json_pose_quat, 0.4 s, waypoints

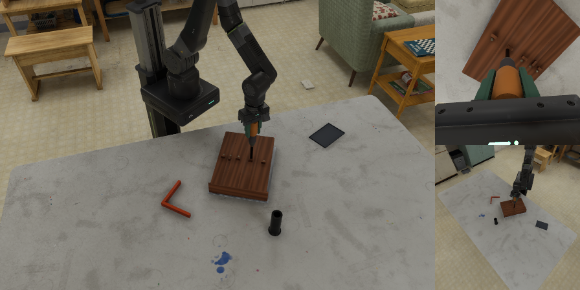R 503 -40 221, 0 0 -100, -32 -95 0, 37. Base. Camera 1118 -838 1172, -50 49 -71, 72 69 -3
{"arm": {"position": [0.503, -0.040, 0.221], "rotation": [0.000, 0.987, -0.161, -0.002], "gripper": 0.037}, "base": [0.000, 0.000, 0.000]}

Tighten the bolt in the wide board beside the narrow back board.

{"arm": {"position": [0.497, -0.043, 0.244], "rotation": [0.001, 0.987, -0.162, -0.002], "gripper": 0.000}}
